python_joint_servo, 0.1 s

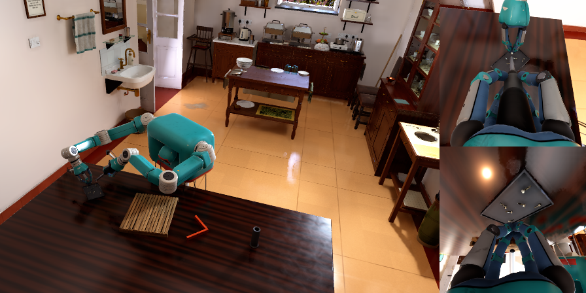R joints 63 41 -38 64 93 -100 -134, 539 -223 829, -24 44 -87, -92 19 35, 0, tips 0 -6 124, 6 0 124, 0 5 123, -5 0 123. L joints 83 28 -62 102 -116 61 -10, 471 -101 942, 32 -62 -71, -31 -78 54, 22, tips 0 20 122, 19 0 123, 0 -16 121, -16 0 122. Torso joints 347. Base. Camera 1261 1415 2069, -66 -57 -49, -69 72 8
right.servo_j([1.097, 0.714, -0.671, 1.124, 1.619, -1.746, -2.331])
right.gripper.move(0.000)
right.move_thumb(0.000, -0.006, 0.124)
right.move_index(0.006, 0.000, 0.124)
right.move_middle(0.000, 0.005, 0.123)
right.move_ring(-0.005, 0.000, 0.123)
left.servo_j([1.454, 0.485, -1.082, 1.777, -2.021, 1.058, -0.173])
left.gripper.move(0.022)
left.move_thumb(0.000, 0.020, 0.122)
left.move_index(0.019, 0.000, 0.123)
left.move_middle(0.000, -0.016, 0.121)
left.move_ring(-0.016, 0.000, 0.122)
torso.move(0.347)
base.move(0.000, 0.000, 0.000)

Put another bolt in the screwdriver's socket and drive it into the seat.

right.move_thumb(0.000, 0.008, 0.115)
right.move_index(-0.014, 0.000, 0.112)
right.move_middle(0.000, -0.013, 0.111)
right.move_ring(0.012, 0.000, 0.112)
left.servo_j([1.455, 0.485, -1.082, 1.778, -2.020, 1.059, -0.173])
left.gripper.move(0.008)
left.move_thumb(-0.001, -0.002, 0.110)
left.move_index(-0.012, -0.003, 0.102)
left.move_middle(-0.005, 0.014, 0.101)
left.move_ring(0.016, -0.003, 0.099)
